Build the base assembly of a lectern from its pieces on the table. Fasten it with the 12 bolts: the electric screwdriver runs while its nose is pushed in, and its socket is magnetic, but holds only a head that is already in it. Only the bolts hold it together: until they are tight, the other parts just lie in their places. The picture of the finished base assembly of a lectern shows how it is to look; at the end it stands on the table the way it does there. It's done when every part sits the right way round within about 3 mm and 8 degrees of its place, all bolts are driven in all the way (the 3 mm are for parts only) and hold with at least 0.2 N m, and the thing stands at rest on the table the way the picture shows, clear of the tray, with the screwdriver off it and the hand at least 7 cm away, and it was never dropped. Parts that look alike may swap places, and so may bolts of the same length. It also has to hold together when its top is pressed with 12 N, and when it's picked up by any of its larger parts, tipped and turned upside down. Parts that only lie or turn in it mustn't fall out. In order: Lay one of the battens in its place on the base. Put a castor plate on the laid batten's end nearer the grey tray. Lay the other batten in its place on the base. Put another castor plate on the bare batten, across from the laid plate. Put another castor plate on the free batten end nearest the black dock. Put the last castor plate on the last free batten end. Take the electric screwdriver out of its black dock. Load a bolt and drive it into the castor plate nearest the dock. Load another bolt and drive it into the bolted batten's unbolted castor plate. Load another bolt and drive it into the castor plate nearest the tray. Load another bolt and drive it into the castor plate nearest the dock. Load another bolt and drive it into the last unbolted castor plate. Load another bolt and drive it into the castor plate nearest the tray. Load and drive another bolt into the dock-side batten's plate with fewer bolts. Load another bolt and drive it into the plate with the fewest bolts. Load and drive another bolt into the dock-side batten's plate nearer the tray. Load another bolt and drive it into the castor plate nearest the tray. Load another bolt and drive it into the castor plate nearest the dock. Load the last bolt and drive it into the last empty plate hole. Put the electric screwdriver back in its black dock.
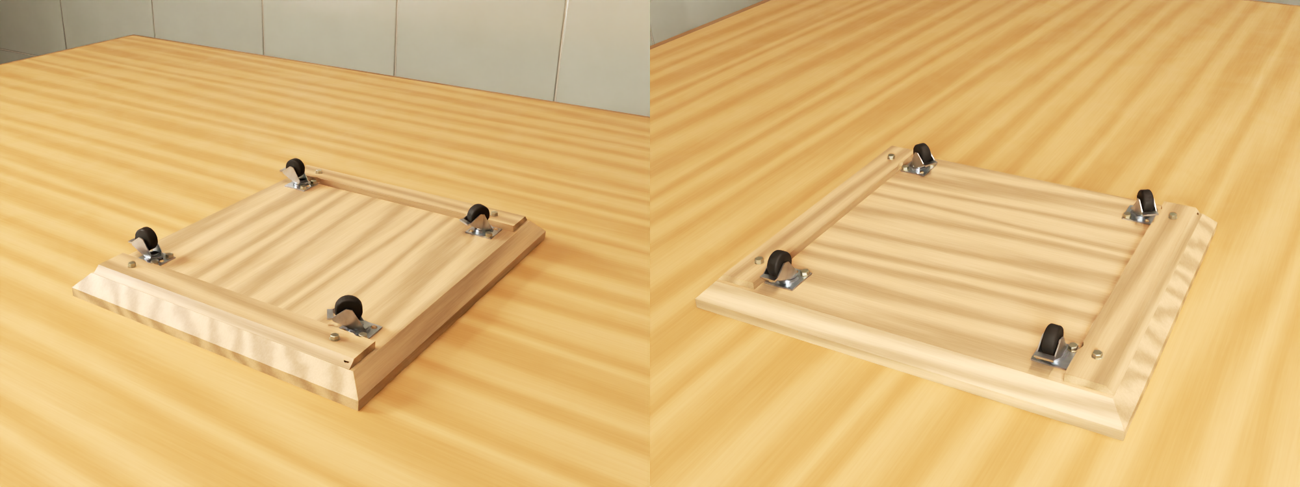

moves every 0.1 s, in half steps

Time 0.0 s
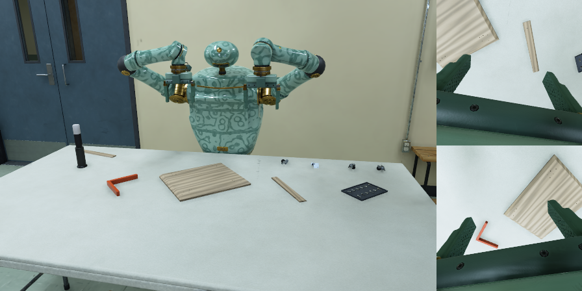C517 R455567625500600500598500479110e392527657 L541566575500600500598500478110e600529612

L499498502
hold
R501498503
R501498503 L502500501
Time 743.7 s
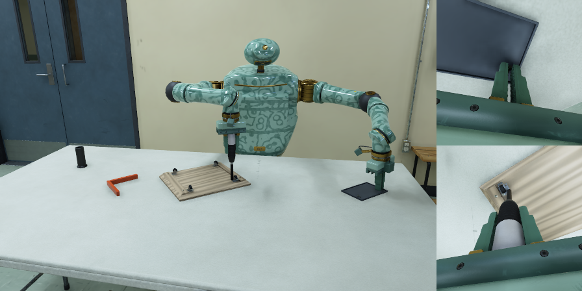C517 R511609571501600500402501482031e453553614 L654643549511599506583488554006e664569614

hold
hold
hold
L498500499499500504500
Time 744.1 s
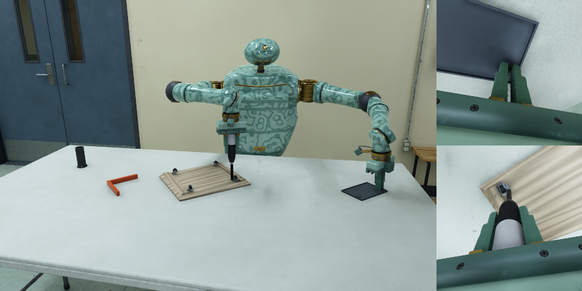C517 R511609571501600500402501481031e453553614 L654643549511599506583488554006e664569614

L492498497495500509500
L488498498491500514500
L489498496491500514500
L492500497494500511500
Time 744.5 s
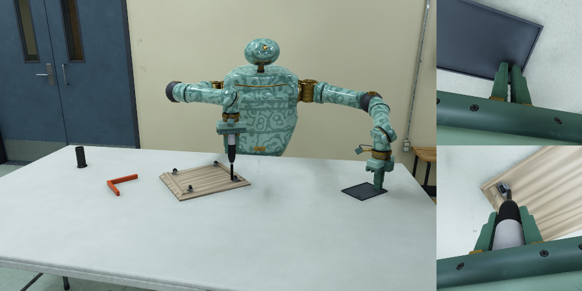C517 R511609571501600500402501482031e453553614 L652642549503600501584497555006e667570616

L496500499498500506506
hold
hold
hold
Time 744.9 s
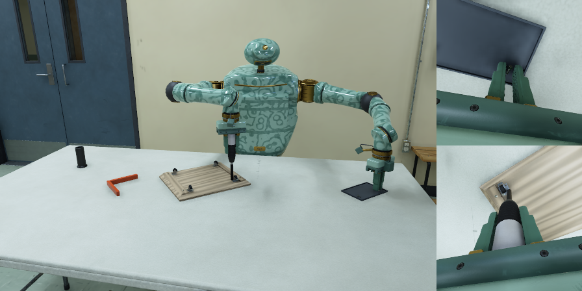C517 R511609571501600500402501482031e453553614 L651642548500600500584500555012e667570617

hold
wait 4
L501500496
L505498493
L507498492
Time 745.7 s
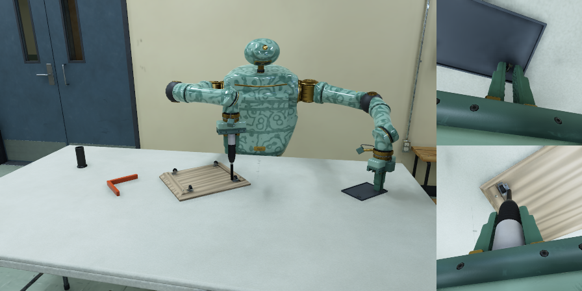C517 R511609571501600500402501482031e453553614 L652642548500600500584500555012e667570616

L507500492
L504502495
L501504498
L500504500
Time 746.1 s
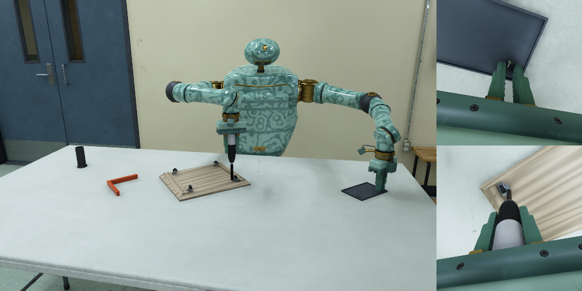C517 R511609571501600500402501482031e453553614 L653643547500600500584500555012e666571616

L500504500
L500504500
L498504499
L500500500
hold
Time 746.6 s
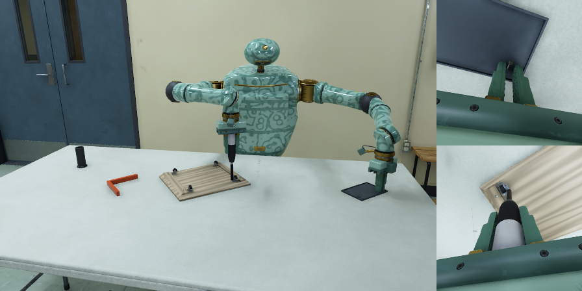C517 R511609571501600500402501482031e453553614 L653643547500600500584500555012e666571616

hold
hold
hold
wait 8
L500500500500500500488
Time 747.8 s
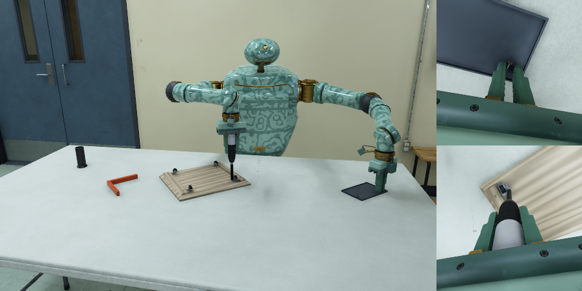C517 R511609571501600500402501482031e453553614 L653643547500600500584500555012e666571616

hold
hold
hold
hold
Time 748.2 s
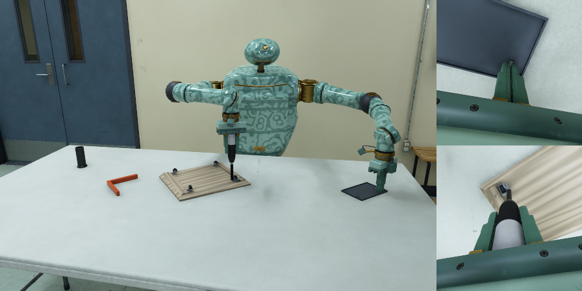C517 R511609571501600500402501482031e453553614 L653643547500600500584500555001e666571616

hold
hold
hold
hold
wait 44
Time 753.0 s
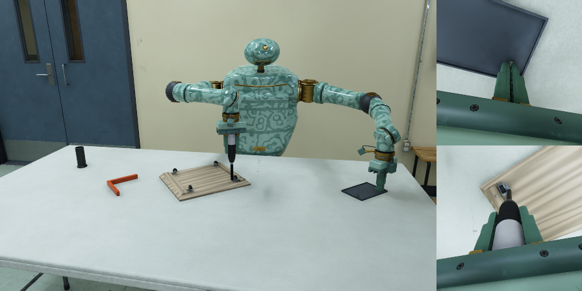C517 R511609571501600500402501482031e453553614 L653643547500600500584500555001e666571616

R500490500 L500498500
R500450500 L500492500
R502428501 L497482501500498500500
R504436501 L490470505499496502500
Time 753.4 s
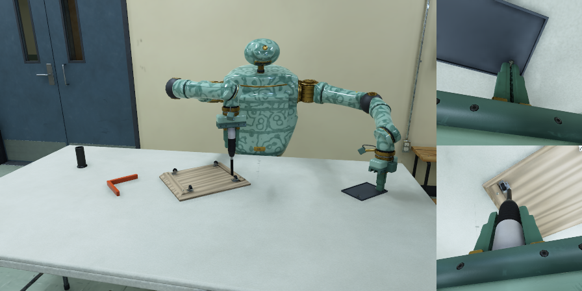C517 R511603570501600500402501482031e453548615 L653642546500600500584500555001e666570616

R508460501500498496500 L476462508502492507500
R518470498498496489500 L460454509503486514500
R532470495496496482500 L440452512504478518500
R549472495496496475500 L421456518506472524500
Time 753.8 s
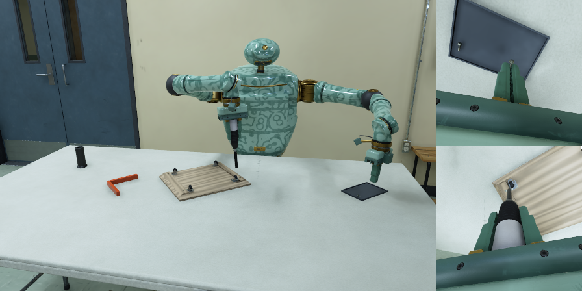C517 R514595570507600499402506480031e454546615 L647634548493600500579505562001e668567617

R562476493497496467500 L406466523509468527500
R572482490496496458500 L395476525510466529500
R574484489496498454500 L388482527512464530500
R576484490497502452500 L383490527516464532500
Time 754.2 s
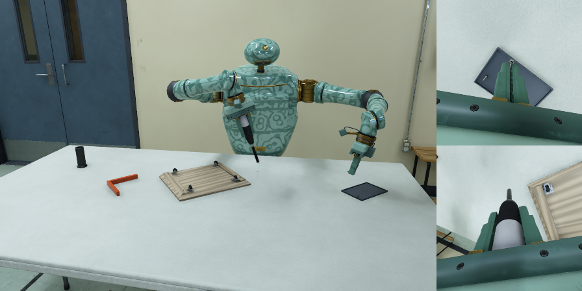C517 R529590568536593498409535477031e454554613 L623627552471596502556515581001e668569617

R572488490497504456500 L383494527518466532500
R567492491497506463500 L381494526518466532500
R556498493498504470500 L384490525520466531500
R542502496499504478500 L386486526520468531500
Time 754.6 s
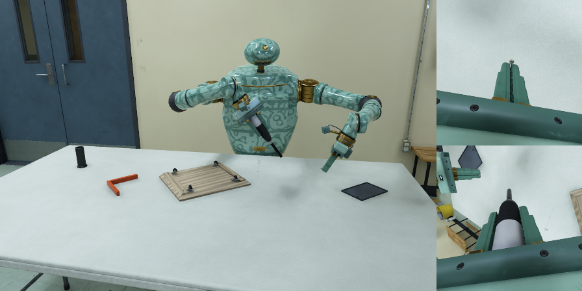C517 R544588566560580495421558479031e456564611 L598625557450586505531513594001e665575615

R529506498500502487500 L395486525521472529500
R516508502 L411486522519476524500
R508506501499500497500 L430488517516480519500
L446490512512486515500
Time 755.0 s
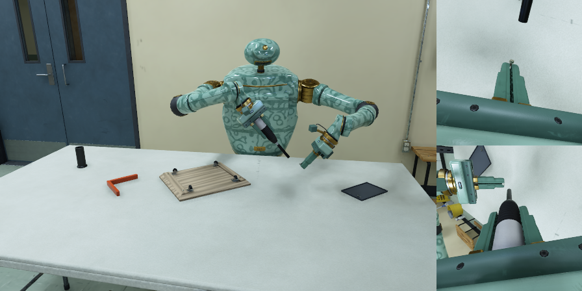C517 R548590565564576495425562480031e457568611 L579622561434575505511503599001e662580613

R501498503 L464492510507492511500
L483494506
R499498502 L495498502
L500500500500500500500
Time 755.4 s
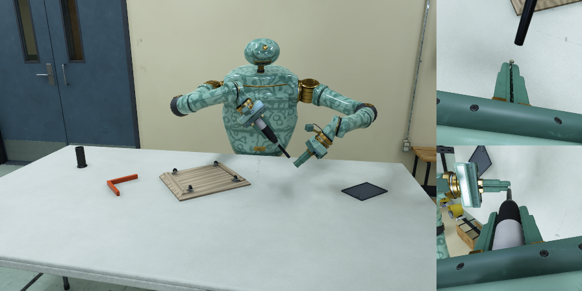C517 R548590566565576495425562479031e457568611 L574621562431572505508500600001e661582613

hold
hold
L499498502
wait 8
R504500501
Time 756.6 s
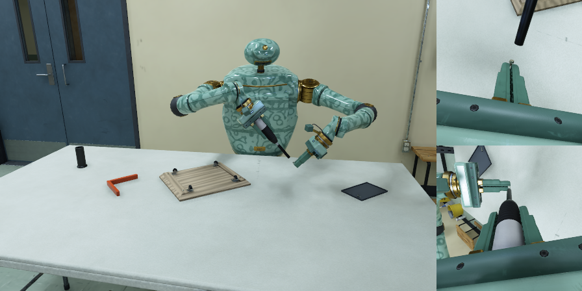C517 R548590565565576495425563480031e457568611 L574622562431572505508500600001e660582613

R507504498
R507506498
R506506500
R506506502
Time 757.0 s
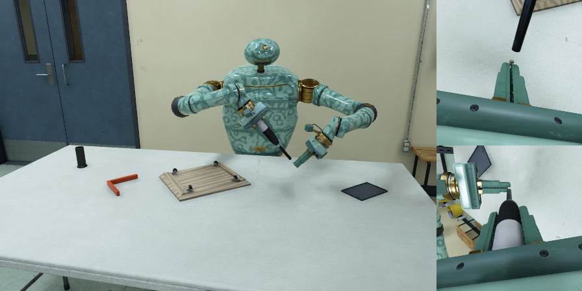C517 R550592565565576495425563480031e459569610 L574622562431572505508500600001e660582613

R508506503
R506506500
R506506500
R504506500
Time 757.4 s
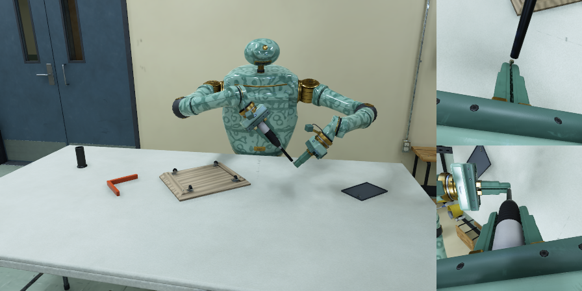C517 R551594565565576495425563480031e460570610 L574622562431572505508500600001e660582613

R504504501
R504502501
R504502501
R504500501
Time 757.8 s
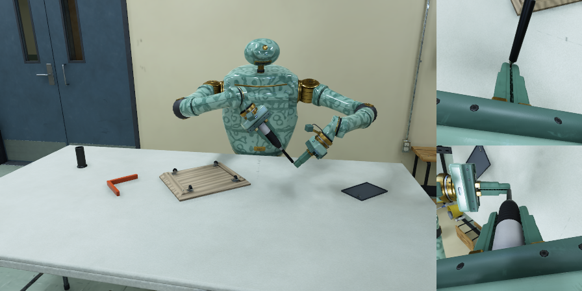C517 R552595565565576495425563480031e460571610 L574622562431572505508500600001e660582613

R504500501
R504500501
R499496502 L499496502
hold
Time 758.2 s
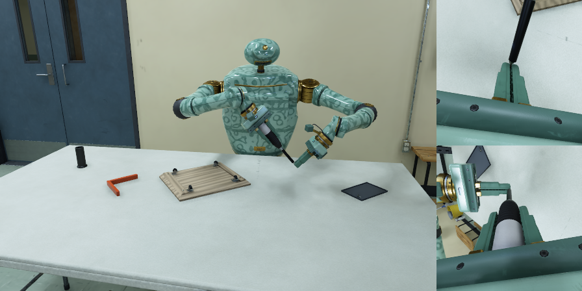C517 R552595565565576495425563480031e460571610 L574622562431572505508500600001e660582613

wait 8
R501498503
R504500501
R506504502
R508504503
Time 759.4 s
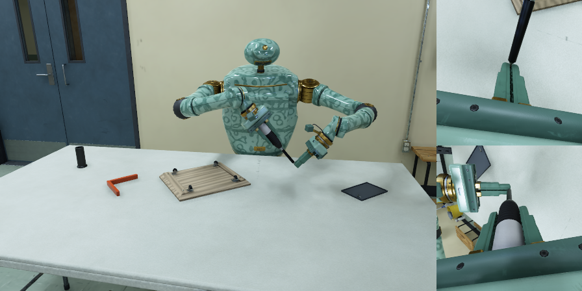C517 R552595565564576495425562480031e461571610 L574622562431572505508500600001e660582613

R508506503
R508508503
R510508502
R510508502
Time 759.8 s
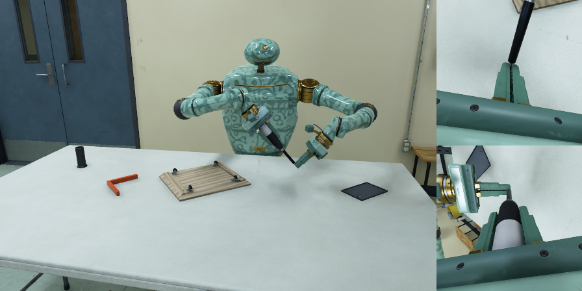C517 R553596565565576495425562480031e461571609 L574622562431573505507500600001e661582613

R509508503
L495494502
hold
hold
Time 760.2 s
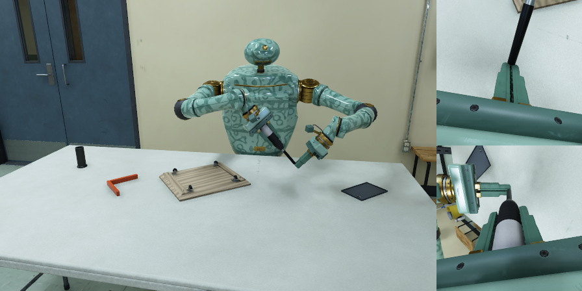C517 R554597565565576494425562479031e462571609 L575622562431573505508500600001e661582613

hold
hold
hold
hold
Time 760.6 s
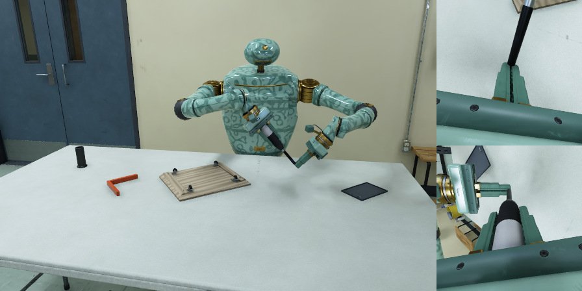C517 R554597565564576494425562479031e462571609 L575622562431573505508500600001e661582613

hold
hold
hold
hold
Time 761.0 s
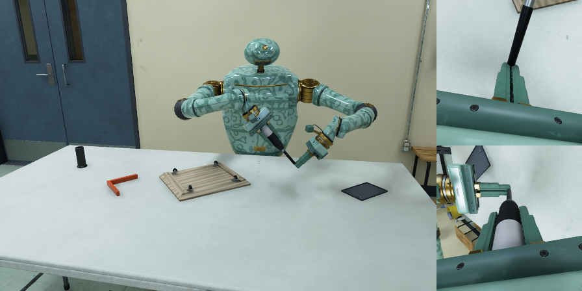C517 R554597565564576494425562479031e462572609 L575622562431573505508500600001e661582613

R503502503
R501500503 L495494502499500502514
R499498502 L495494502499500502511
R497498501
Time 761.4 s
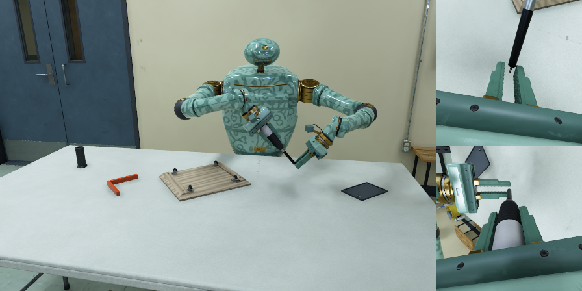C517 R554597565564576495425562479031e462571609 L574622562431572505508500600012e660582613

R497496503
hold
hold
hold
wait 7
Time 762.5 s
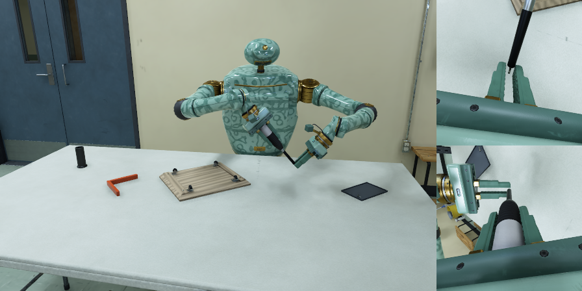C517 R553597565565576495425563480031e461572609 L574622562431572505508500600012e660582613

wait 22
R499494502 L502496501
R495490502 L506492500
R486486503 L515488499498502499500
R475482505501500503500 L525484495495504496500
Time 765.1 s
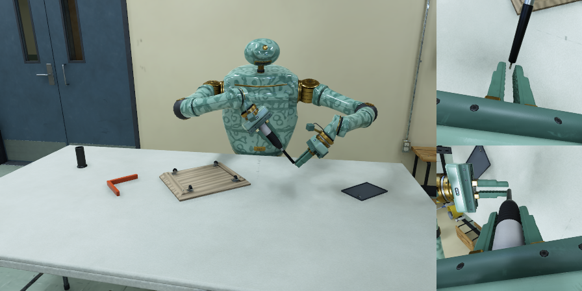C517 R552595565565576495425563480031e460571610 L576620562431572505508501600012e661581613

R459476508502500507500 L541486487490510492500
R440476512501500509500 L560492477481520487500
R421480518501500513500 L575500466475530480500
R402488521502500518500 L585510455467538473500
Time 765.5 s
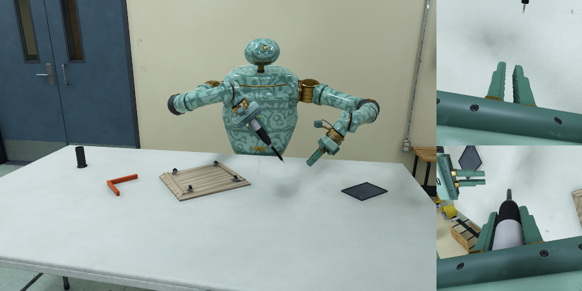C517 R542592566560579495421559480031e453566613 L585619558437578505519510598012e663577614

R393492524501500520500 L594522447465546468503
R390496527503500520500 L599530445464552465500
R388496531504498523500 L600532443465558463500
R388498533504498523500 L600528443468558460495
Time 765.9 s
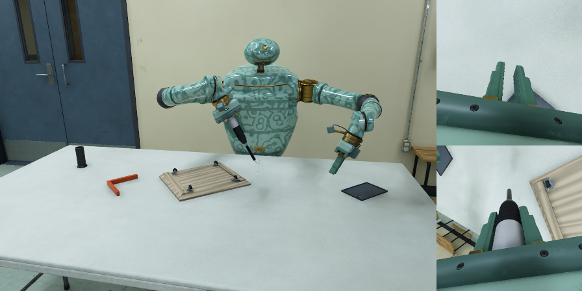C517 R516591572546589497413545481031e440560622 L609625546461592501560524576015e660571611

R386500532502500522500 L590528446473554462500
R384502530502500522500 L577532454478548466500
R384502530504500523500 L558536464484538475500
R383500529504500523500 L544534474490528481500
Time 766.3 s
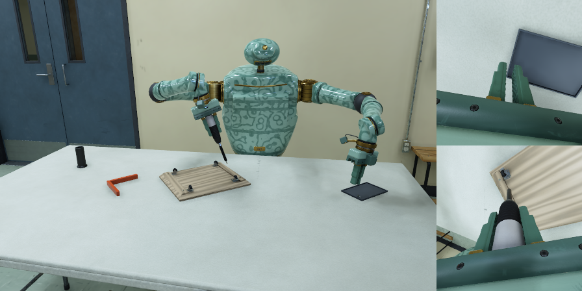C517 R492591578531595498407530481031e430556633 L625632536483599496587516547010e656569607

R382498531502500522500 L527530484494518487500
R384498530502500524500 L511522493
R389500529504498525500 L503514499497502497500
R392504526504498523500 L502506501
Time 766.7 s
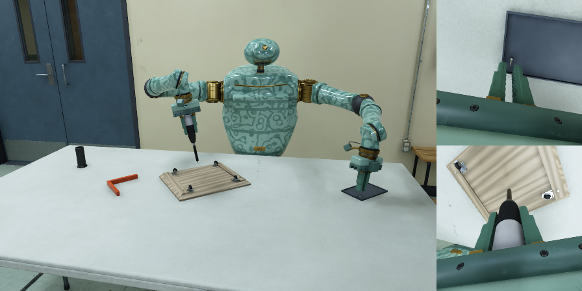C517 R467592583515599500403514481031e423552644 L629637534489599495591512539010e654571606

R400510523503500520500
R418516519503500516500
R439522514501500513500
R460526511
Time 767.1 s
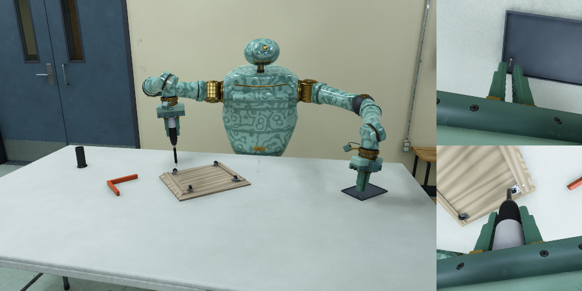C517 R449596587503600501402503481031e420553652 L629637534489599495591512539010e654571606

R476526506500500504500
R490524505
R497520501499500502500
R502510501
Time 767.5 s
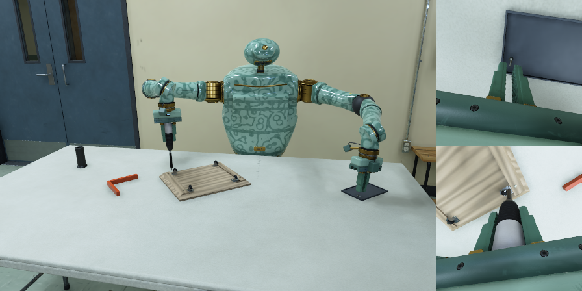C517 R446601587501600502402501482031e419555653 L629637534489599495591512539010e654571606

R501502503
hold
hold
hold
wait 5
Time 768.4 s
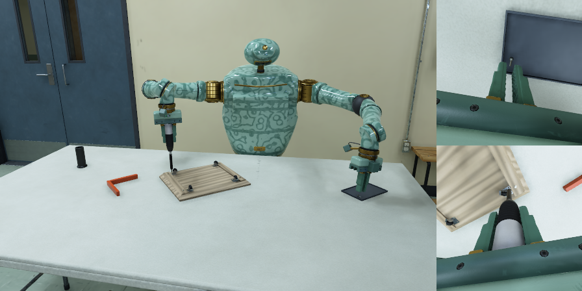C517 R446602588500600501402501481031e419555653 L629637534489599495591512539010e654571606

hold
hold
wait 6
R502498501
R503502499
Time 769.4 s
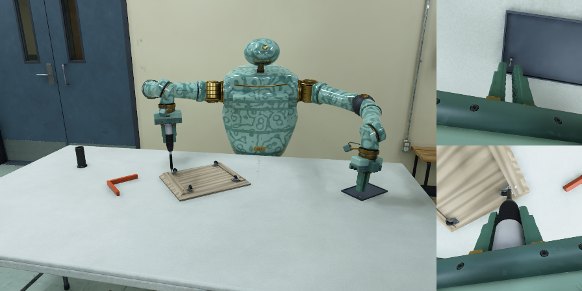C517 R447602588500600501402501481031e419555653 L629637534489599495591512539010e654571606

R503506499
R502508501
R501506503
R501504503
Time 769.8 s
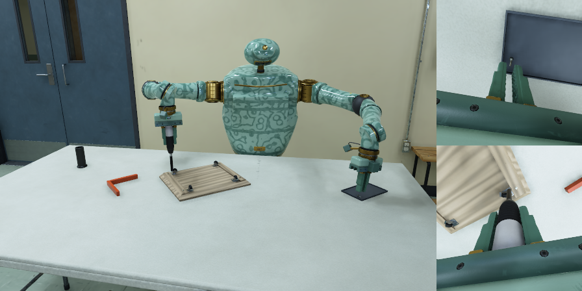C517 R447604587500600501402501482031e419556653 L629637534489599495591512539010e654571606

R501502503
R500502500
hold
R499500502
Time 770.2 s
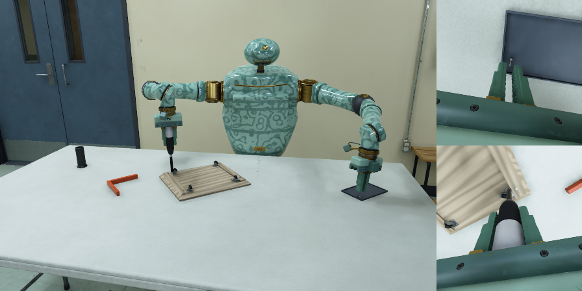C517 R447605587501600501402501481031e419557653 L629637534489599495591512539010e654571606

R501500503
R499496502
hold
hold
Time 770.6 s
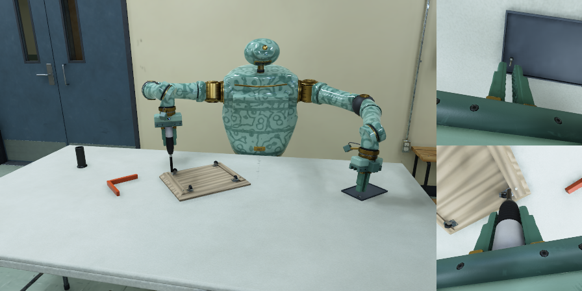C517 R447605587501600501402501481031e419557653 L629637534489599495591512539010e654571606

hold
hold
R502498501
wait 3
R501498503
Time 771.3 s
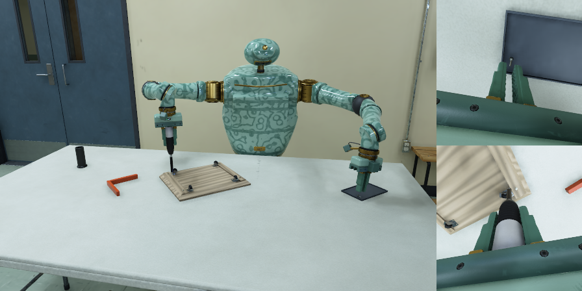C517 R447605587500600501402501481031e419557653 L629637534489599495591512539010e654571606

hold
R501498503
R501500503
hold
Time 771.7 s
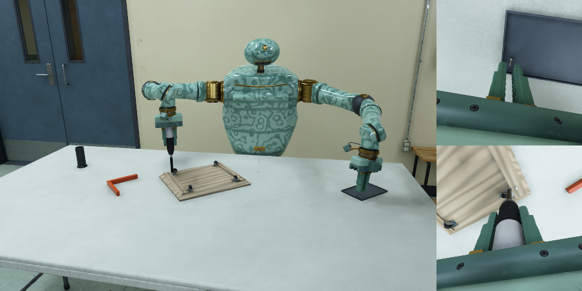C517 R447606587500600501402500481031e418557653 L629637534489599495591512539010e654571606

hold
R501498503
R499500502
hold
